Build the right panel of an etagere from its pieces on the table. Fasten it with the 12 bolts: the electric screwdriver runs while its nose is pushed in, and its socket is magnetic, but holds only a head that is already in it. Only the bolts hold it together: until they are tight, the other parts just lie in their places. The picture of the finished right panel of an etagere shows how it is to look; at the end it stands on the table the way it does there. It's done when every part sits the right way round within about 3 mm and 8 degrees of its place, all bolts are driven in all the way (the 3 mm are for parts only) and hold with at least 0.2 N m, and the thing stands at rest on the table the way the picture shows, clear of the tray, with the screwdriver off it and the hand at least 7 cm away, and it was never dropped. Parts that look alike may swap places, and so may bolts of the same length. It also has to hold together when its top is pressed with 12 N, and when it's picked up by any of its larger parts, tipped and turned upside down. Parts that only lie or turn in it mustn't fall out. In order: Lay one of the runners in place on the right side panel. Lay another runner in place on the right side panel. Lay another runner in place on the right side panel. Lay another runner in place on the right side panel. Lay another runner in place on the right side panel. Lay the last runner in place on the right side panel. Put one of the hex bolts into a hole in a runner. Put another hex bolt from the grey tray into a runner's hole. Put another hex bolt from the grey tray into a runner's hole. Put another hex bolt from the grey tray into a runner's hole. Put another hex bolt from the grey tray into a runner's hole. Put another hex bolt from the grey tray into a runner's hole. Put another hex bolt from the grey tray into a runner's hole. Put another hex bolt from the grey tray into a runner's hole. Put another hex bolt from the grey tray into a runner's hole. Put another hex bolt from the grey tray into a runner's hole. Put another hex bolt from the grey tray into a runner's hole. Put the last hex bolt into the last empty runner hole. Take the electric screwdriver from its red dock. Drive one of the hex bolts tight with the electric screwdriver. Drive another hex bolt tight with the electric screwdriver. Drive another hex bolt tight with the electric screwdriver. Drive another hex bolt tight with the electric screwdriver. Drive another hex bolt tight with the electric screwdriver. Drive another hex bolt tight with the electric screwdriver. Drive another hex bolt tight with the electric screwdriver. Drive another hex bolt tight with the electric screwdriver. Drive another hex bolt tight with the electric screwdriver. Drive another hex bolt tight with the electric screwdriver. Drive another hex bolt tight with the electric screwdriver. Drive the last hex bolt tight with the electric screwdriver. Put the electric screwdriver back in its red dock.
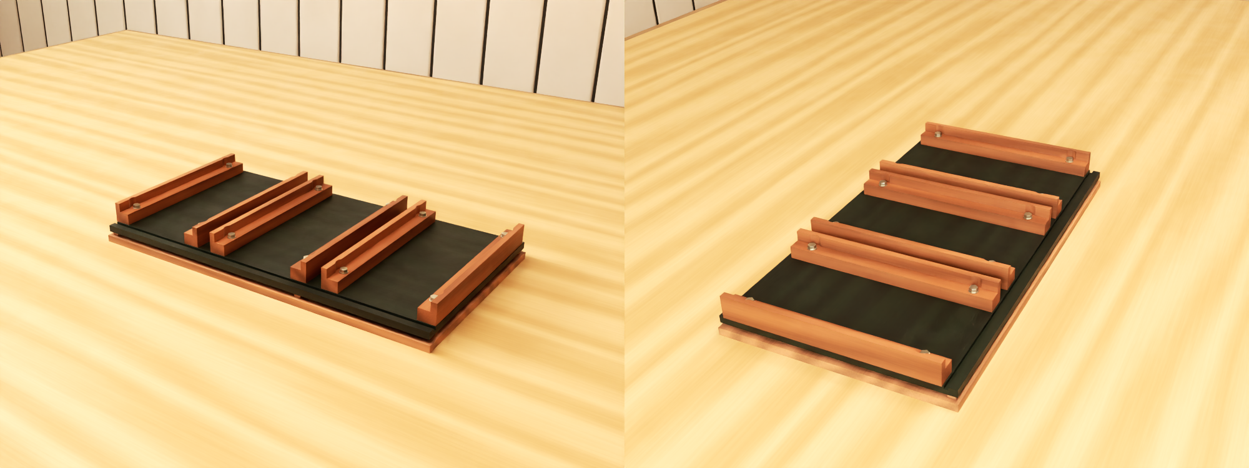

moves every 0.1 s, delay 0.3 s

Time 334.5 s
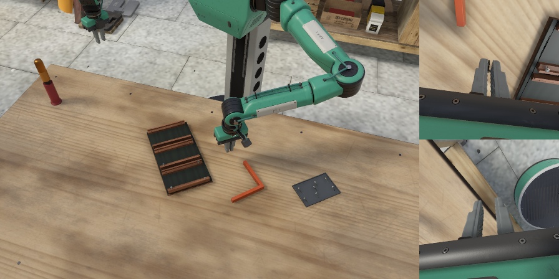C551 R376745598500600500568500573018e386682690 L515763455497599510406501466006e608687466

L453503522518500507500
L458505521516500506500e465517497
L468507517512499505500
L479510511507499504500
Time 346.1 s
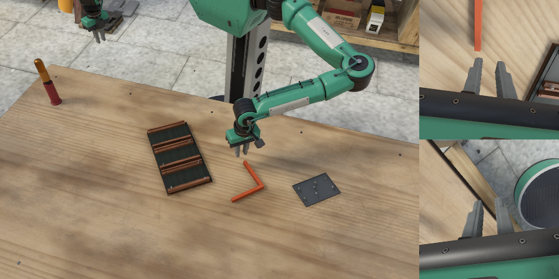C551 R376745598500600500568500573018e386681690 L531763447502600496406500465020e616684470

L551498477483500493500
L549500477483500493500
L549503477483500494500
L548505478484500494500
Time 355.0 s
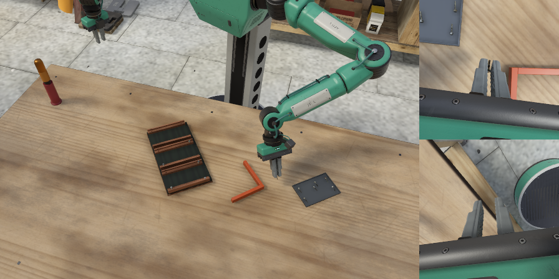C551 R376745598500600500568500573018e386681690 L557767427515589456406500467006e630680480

L451495514513500505500
L451497515513500505500
L451497517513500505500
L453497517513499505500
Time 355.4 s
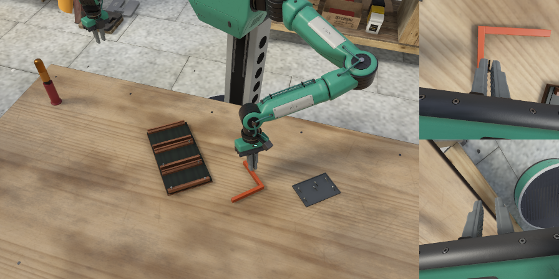C551 R376745598500600500568500573018e386682690 L538765433510596472406500467006e619683472

L452497516514499505500
L452498515514500505500
L453498515513500505500e462508490
L452499516513500505500
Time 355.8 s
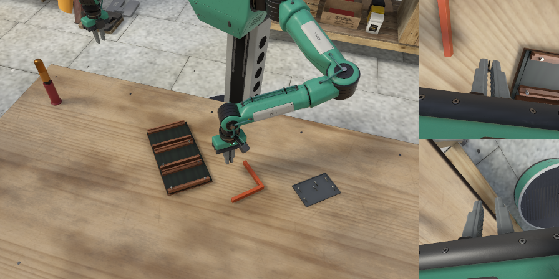C551 R376745598500600500568500573018e386682690 L514764441502600494406500466006e604688465

L450499515512500505500
L451501515513500505500
L453501515513500505500
L453502516513500505500e458512499
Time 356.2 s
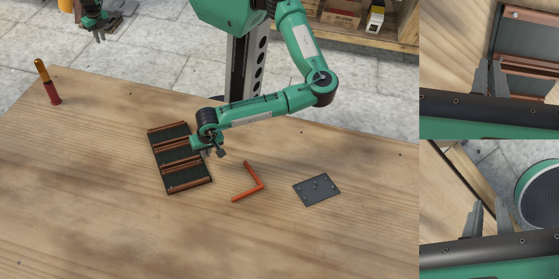C551 R376745598500600500568500573018e386681690 L493763447495599515406501466006e587692460

Re499500498 L452501515513500505500
L453500514512499505500
L455501515512499505500
L463505513510500505500
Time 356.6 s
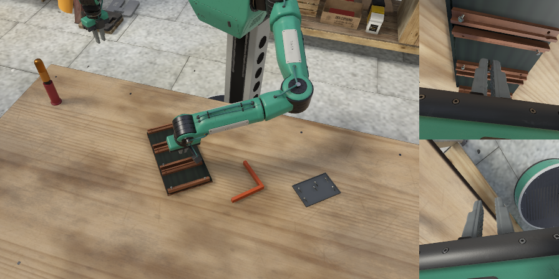C551 R376745598500600500568500573018e386681690 L472764454489593534406501466006e569698459

L473507509507500504500
L485509505504500502500
L495510503
L500508501
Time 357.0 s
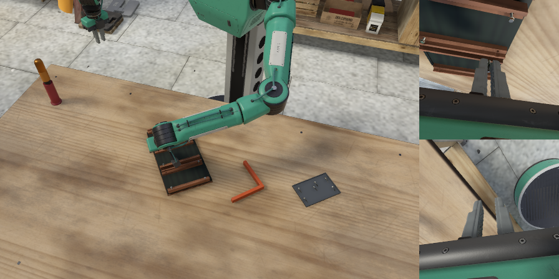C551 R376745598500600500568500573018e386680690 L453766460483585549406501466006e551703462

hold
hold
hold
hold
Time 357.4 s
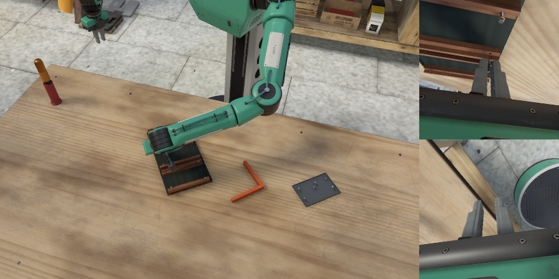C551 R376745598500600500568500573018e386680690 L450770461482584551406501466006e547706464

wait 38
L502501501
L502503501
L501504501
L501504500
L501503500
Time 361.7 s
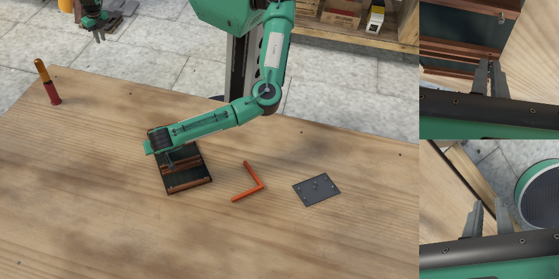C551 R376745598500600500568500573018e386680690 L451770461482584551406501466006e547706464

L502502500
L502502501
L501502501
L500502501
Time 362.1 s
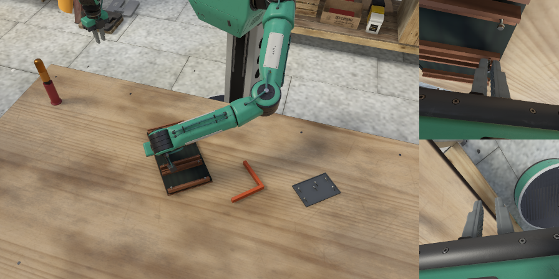C551 R376745598500600500568500573018e386680690 L451772461482584551406501466006e546707465

L501502500
L501503500
L502503500
L502503500
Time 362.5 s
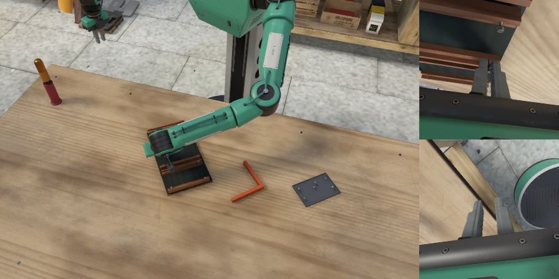C551 R376745598500600500568500573018e386680690 L450773461482584551406501466006e546708465

hold
hold
hold
hold
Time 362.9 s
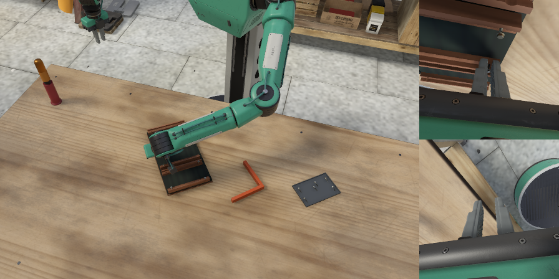C551 R376745598500600500568500573018e386680690 L451775461482584551406501466006e546709465

hold
hold
hold
hold
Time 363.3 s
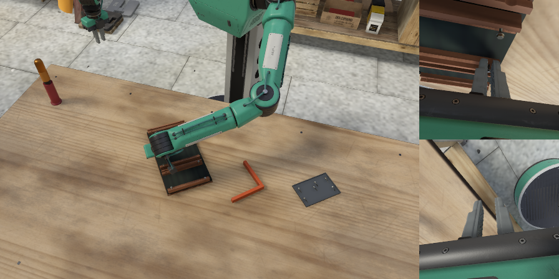C551 R376745598500600500568500573018e386680690 L451775461482584551406501466006e546709466

hold
hold
hold
hold
hold
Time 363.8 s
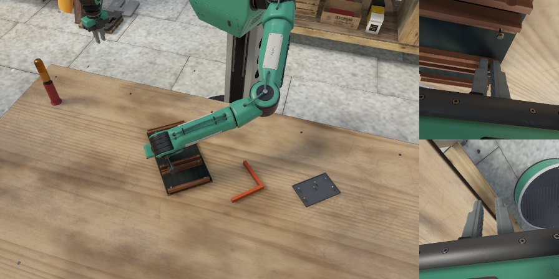C551 R376745598500600500568500573018e386680690 L451775461482584551406501466006e546709465

hold
hold
hold
hold
hold
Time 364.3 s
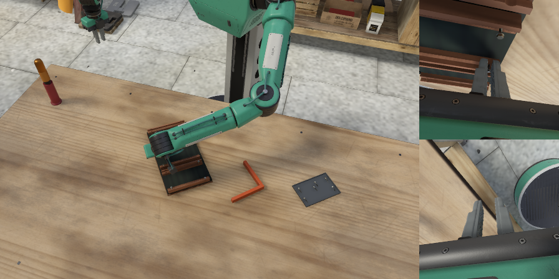C551 R376745598500600500568500573018e386680690 L451775461482584551406501466006e546709465

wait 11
L501499501500500500507
hold
hold
hold
L501498500
L501494499
L504489499
